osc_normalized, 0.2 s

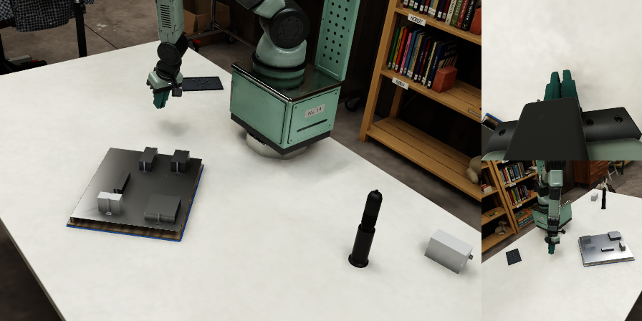R 245 -289 833, 1 -33 -94, -100 1 -1, 6. Camera 1040 1033 1687, -54 -62 -57, -78 62 7

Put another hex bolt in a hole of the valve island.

[0.133, 0.269, 0.020, 0.169, -0.011, -0.237, 0.89]
